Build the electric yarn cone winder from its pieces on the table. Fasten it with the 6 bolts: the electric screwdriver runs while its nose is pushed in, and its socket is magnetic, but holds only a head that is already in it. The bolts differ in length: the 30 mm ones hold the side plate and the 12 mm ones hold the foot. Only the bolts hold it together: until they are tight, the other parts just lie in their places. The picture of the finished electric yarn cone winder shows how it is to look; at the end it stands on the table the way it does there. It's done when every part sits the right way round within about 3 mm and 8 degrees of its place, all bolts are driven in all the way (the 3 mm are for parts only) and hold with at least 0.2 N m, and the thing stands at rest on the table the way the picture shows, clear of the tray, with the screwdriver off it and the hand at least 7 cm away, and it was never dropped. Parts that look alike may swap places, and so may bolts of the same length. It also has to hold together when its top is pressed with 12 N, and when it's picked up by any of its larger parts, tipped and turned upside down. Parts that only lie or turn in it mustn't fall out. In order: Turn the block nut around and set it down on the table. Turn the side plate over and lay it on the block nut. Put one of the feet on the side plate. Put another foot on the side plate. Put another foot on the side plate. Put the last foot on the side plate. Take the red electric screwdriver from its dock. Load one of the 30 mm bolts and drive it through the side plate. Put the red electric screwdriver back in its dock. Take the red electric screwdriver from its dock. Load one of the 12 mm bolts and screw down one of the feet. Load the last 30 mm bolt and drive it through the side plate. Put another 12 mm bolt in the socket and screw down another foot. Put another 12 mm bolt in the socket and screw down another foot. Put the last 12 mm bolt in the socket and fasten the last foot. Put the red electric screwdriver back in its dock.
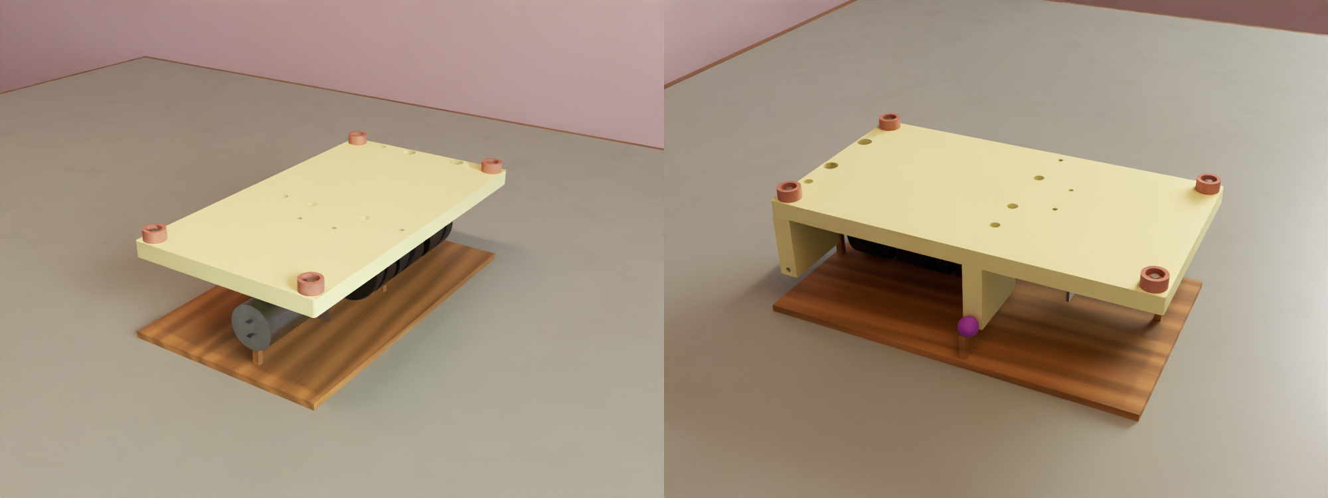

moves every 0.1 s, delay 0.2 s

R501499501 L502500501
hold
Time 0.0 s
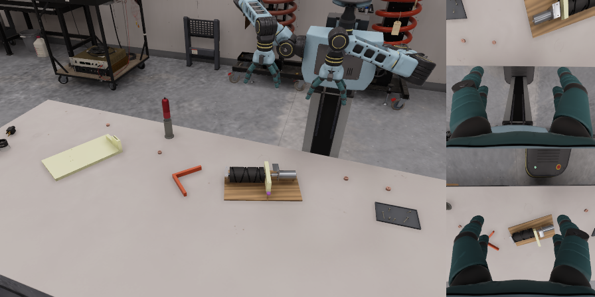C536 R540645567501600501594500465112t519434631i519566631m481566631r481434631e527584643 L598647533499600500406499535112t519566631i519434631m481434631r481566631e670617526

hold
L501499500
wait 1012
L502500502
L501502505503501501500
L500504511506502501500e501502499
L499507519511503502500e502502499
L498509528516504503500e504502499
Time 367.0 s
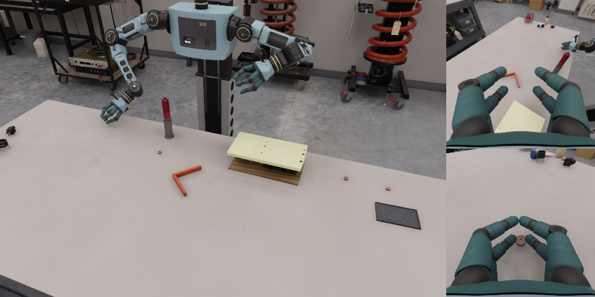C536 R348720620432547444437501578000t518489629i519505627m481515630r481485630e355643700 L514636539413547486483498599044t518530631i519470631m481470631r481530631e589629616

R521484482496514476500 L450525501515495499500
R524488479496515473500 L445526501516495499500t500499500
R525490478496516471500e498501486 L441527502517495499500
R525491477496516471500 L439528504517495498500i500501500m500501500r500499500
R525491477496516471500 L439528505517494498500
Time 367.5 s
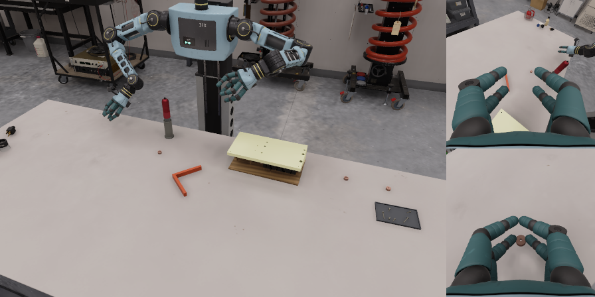C536 R355714614440564453455521587000t518489629i519505627m481515630r481485630e354642697 L495646539414550491478478595042t518529631i519471631m481471631r481529631e583634607

R525492477496516471500 L440527505516494498500t500499500i500502500m500501500r500499500
R525492477495517470500 L441527505516494498500t500496499i500504499m500504499r500495499
R524493478495517470500 L442527504516494497500t500499500i500501500m500501500r500499500
R524493477496517471500 L442528504517494497500
R523493478496516471500 L442528503516493497500i500500501m500500501r500501501
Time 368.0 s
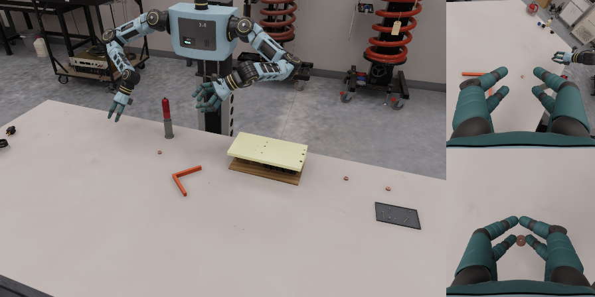C536 R365711605460583461489538592000t518489629i519505627m481515630r481485630e354644691 L472658540416554497470458586036t518526631i519473630m481473630r481526631e569644597

R524493478496516471500 L442528503516493497500
R524494478495516471500 L441527503516493497500t500499500r500499500
R525494478495516471500 L442527503516493496500m500501500
R525493478495517470500 L443528502516493496500i500501500m500501500
R525493478496517470500 L443528502516493496500
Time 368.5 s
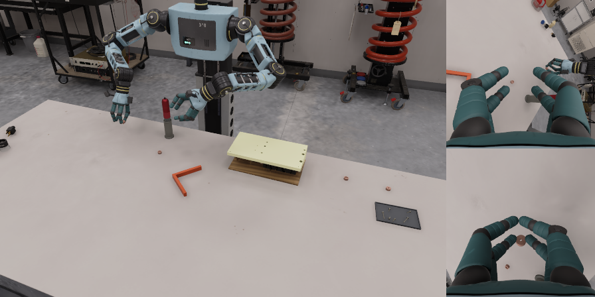C536 R375709596486592462525540588000t518489629i519505627m481515630r481485630e355647687 L449669541418558503461441571037t518526631i519473631m481473631r481527631e550651589

R525493479496517470500 L443528502516492496500t500499500i500501500m500501500r500499500
R525493479495516471500 L443528503515492495500e441497493
R525493480495516471500 L443527503515492495500i500501500m500501500r500499500
R525495480495516471500 L446527505514493495500
R526495480496517471500 L451527508513493495500
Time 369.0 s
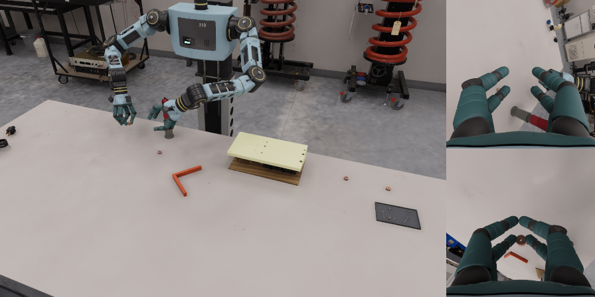C536 R386707587514589457559527576000t518489629i519505627m481515630r481485630e357650684 L426681540421561509452429552035t518525631i519474631m481474631r481526631e528651586

R526495479496517471500 L462525515510494496500
R526495479496517471500 L474523521
R526494479495517471500 L486518523
R527494479495517471500 L494513522501499500500
R527494479495517471500 L499508515
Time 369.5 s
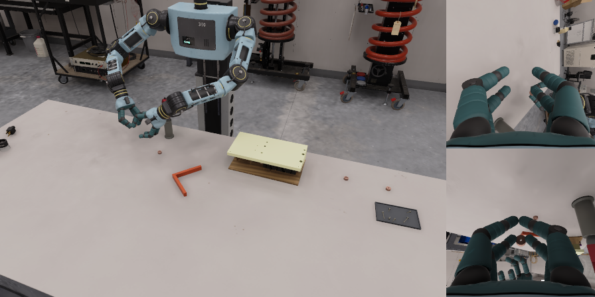C536 R396705578537576447581502559000t518489629i519505627m481515630r481485630e361656682 L411691546423563512445426539035t518525631i519475631m481474631r481525631e513652588

R526495479495517471500 L500504509
R525495479495517471500
R526496480495517471500
R523496483496515475500
R519497487497512480500
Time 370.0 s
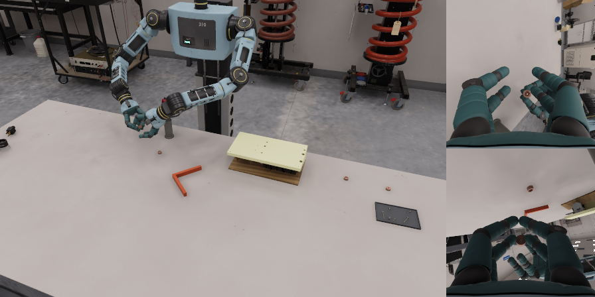C536 R407702569550555433587470540000t518489629i519505627m481515630r481485630e368664681 L411693549423563512445426539035t518525631i519475631m481474631r481525631e514654589

R513498492498508487500
hold
R504500499499502497500
R502500500
hold
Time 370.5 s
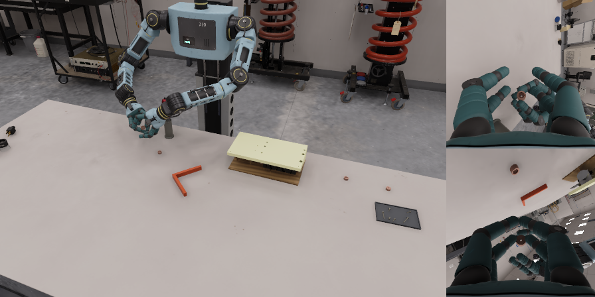C536 R411702565551543426584455531000t518489629i519505627m481515630r481485630e373669681 L411693549423563512445426539035t518525631i519475631m481474631r481525631e514654589

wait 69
L501499502i500501500m500501500
L500503507t500496499i500506499m500506499r500494499
L499506513t500493498i500511497m500511497r500489497
L499508516t500499500i500501500m500501500r500499500
L499507516501500500500i500497501m500497501
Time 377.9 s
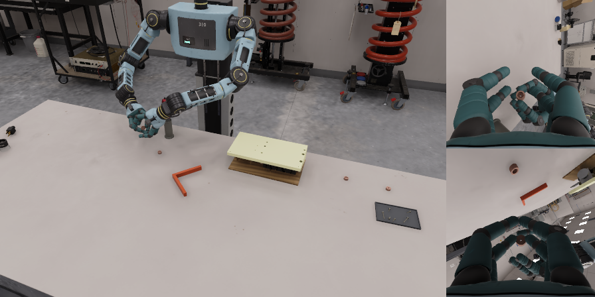C536 R412702565551543426584455531000t518489629i519505627m481515630r481485630e373669681 L410694551423563512445426539027t518522630i519479631m481479630r481521630e515655589

L500505511
hold
Lt500501500
Lt500499500i500501500m500501500
Lt500499500i500501500m500501500
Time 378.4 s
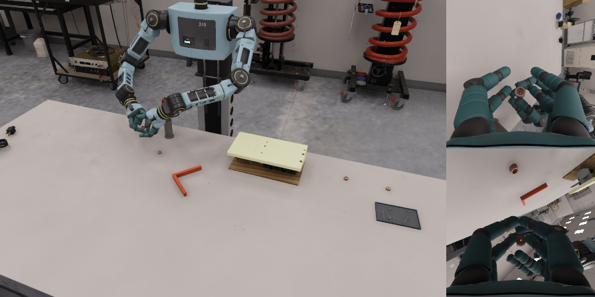C536 R412702565551543426584455531000t518489629i519505627m481515630r481485630e373669681 L410696555423563513445425538031t518524631i519476631m481476631r481523631e516656591

Lt500496500i500505500m500505500r500496500
Lt500498500i500505499m500505499
Lt500494499i500510497m500510497r500490498
Lt500491497i500515495m500514495r500486496
Lt500493498i500510497m500510497r500490497
Lt500495498i500508497m500509497r500491497
Lt500497499i500504499m500509497
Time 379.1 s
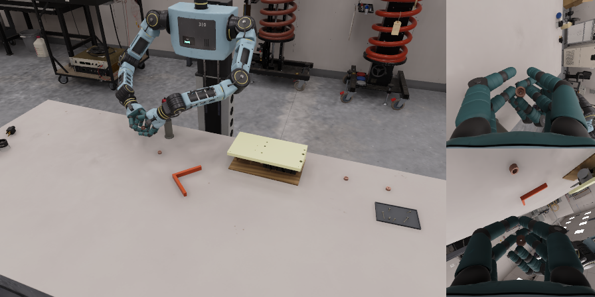C536 R412702565551543426584455531000t518489629i519505627m481515630r481486630e373669681 L410696555423563513445425538008t518514629i519490628m481485629r481515630e516657591

Lr500491497
Lt500499500
Lm500509497
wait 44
Lt500502501i500497501m500506498r500495498
Lt500501500i500499500m500508497r500493497
Lt500499500i500501500m500509497r500492497
hold
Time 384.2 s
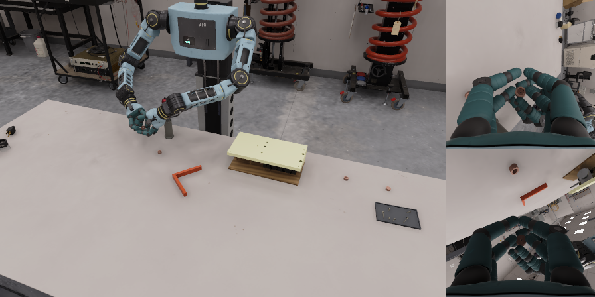C536 R412702565551543426584455531000t518489629i519505627m481515630r481486630e373669681 L410696555423563513445425538004t518513629i519493627m481485630r481515630e516657591

Lt500499500
hold
hold
hold
hold
hold
hold
hold
hold
hold
hold
hold
hold
hold
hold
hold
hold
hold
hold
hold
hold
hold
hold
hold
hold
hold
hold
hold
hold
hold
hold
hold
hold
hold
hold
hold
hold
hold
hold
hold
hold
hold
hold
hold
hold
hold
Lt500502500i500497501m500506498r500494498
Lt500501500i500499500m500508497r500492497
Lt500500499m500509497
Lt500499500
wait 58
Rt500498500i500504501m500495498r500505498
Rt500493502i500511503m500501500r500499500
Rt500491502i500514504m500504501r500495501
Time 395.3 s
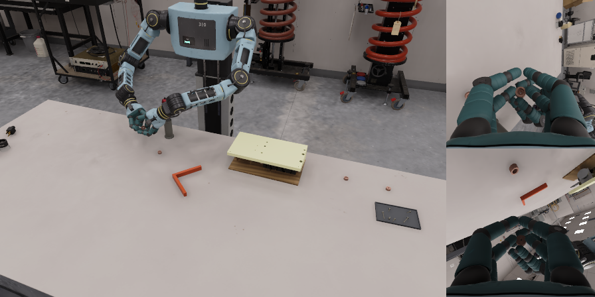C536 R412702565551543426584455531000t518489629i519505628m481515630r481486630e373669681 L410696555423563513445425538002t518512628i519494627m481485630r481515630e516657591

Ri500512503m500505501r500494501
hold
Rt500495500i500507500m500506500r500494500
Ri500505500m500504500
hold
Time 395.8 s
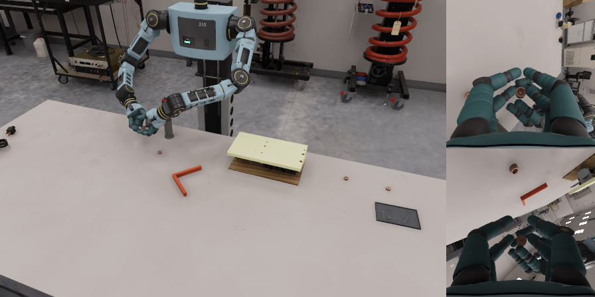C536 R411702565551543426584455531024t518480631i519520631m481521631r481480631e373669681 L410696555423563513445425538002t518512628i519494627m481485630r481515630e516657591

hold
R501500503t500499500i500502500m500501500r500499500
R500504511i500501500
R500510520t500498500i500502500m500502500r500498500
R499514527
R499514528m500501500r500499500
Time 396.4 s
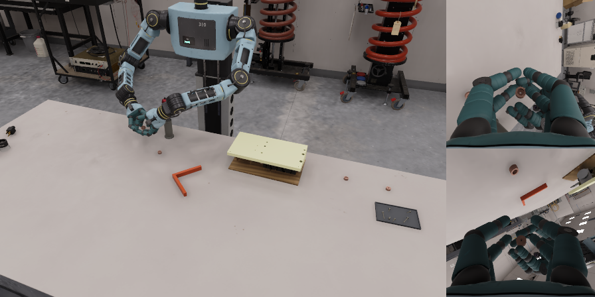C536 R411702566551543425584455531032t518476631i519524631m481524631r481476631e373669683 L410696555423563513445425538002t518512628i519494627m481485630r481515630e516657591

R499510520
hold
hold
hold
hold
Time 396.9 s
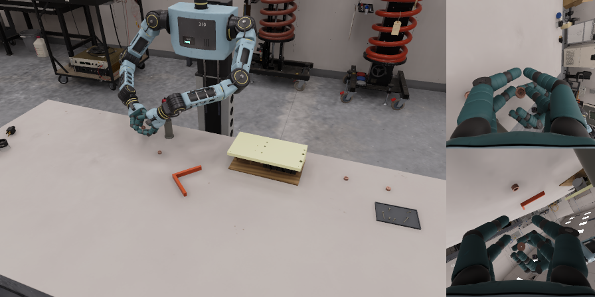C536 R411707574551543425584455531034t518475631i519525631m481525631r481475631e372668689 L410696555423563513445425538002t518512628i519494627m481485630r481515630e516656591

hold
hold
hold
hold
R501499501
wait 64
R500499503 L503498500499500500500
R497498509 L508495494498500500500
R492494516 L517492488496501501500
R482479520 L533492486491502502500e531500495
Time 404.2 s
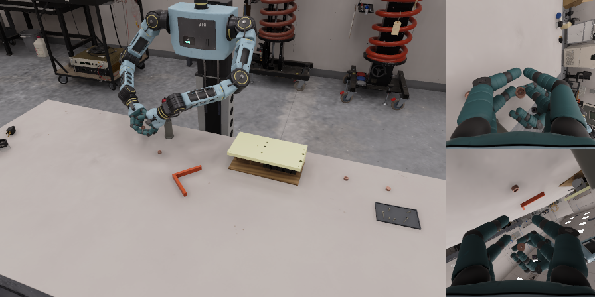C536 R411707575551543426584455531035t518475631i519525631m481525631r481475631e372668690 L410696554423563513445426538002t518512628i519494627m481485630r481515630e516656590

R473463520 L547494488487503503500
R468452518 L557496489484503504500
R465447517 L562497491483503504500
R464445516 L563498491483503504500
R463445516 L563498492483504503500
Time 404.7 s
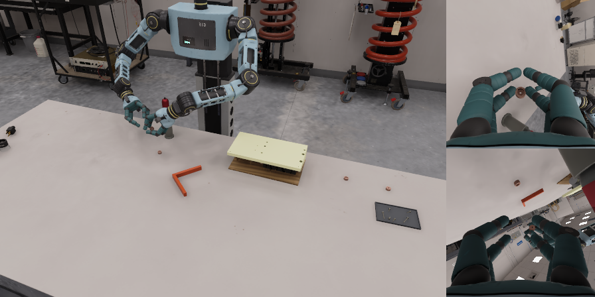C536 R401696582551543425584455531035t518474631i519525631m481525631r481475631e364658699 L425694549422562505448431550002t518512628i519494627m481485630r481515630e534658590

R464445516 L562498492482504502500
R467447516 L563499493482504502500
R472455514 L564498493482503502500e553488520
R479465511 L565498493482503502500
R487478507 L565498492482503501500
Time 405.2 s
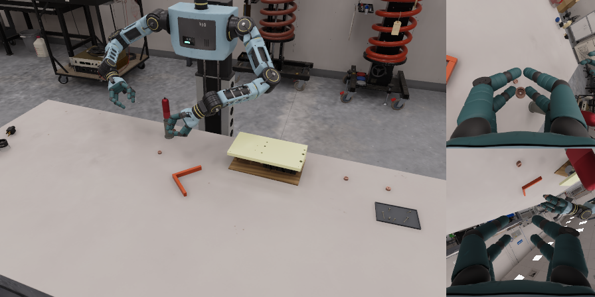C536 R386675588551543426584455531035t518474631i519525631m481525631r481475631e357644706 L450693546420559494453443568002t518511628i519494627m481485630r481515630e557657597

L564498491482503501500
L563498491482503500500
L563498492482502500500
L563497492482502499500
L563497492482502499500
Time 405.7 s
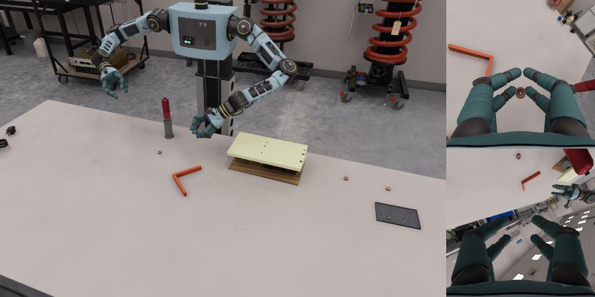C536 R382668590551543426584455531035t518474631i519525631m481525631r481475631e357641707 L475692542418555482457461581002t518511628i519494627m481486630r481515630e575649607

L562497492481502499500
L562498492481502499500
L561498491482501498500
L557501491483501498500e515489521
L544508490485501498500
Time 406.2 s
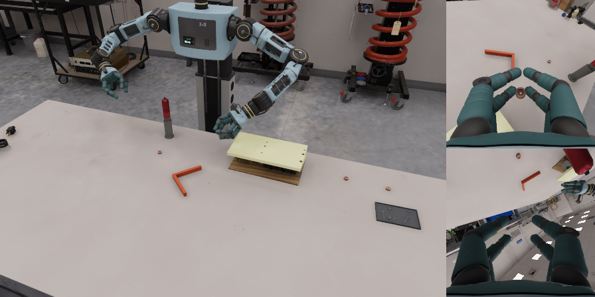C536 R382668590551543426584455532035t518474631i519525631m481525631r481475631e357641707 L500691539418550471458484589002t518511628i519494627m481486630r481515630e586641617

L528515490489500498500
L512518492493500499500
L502516494
L498510497
hold
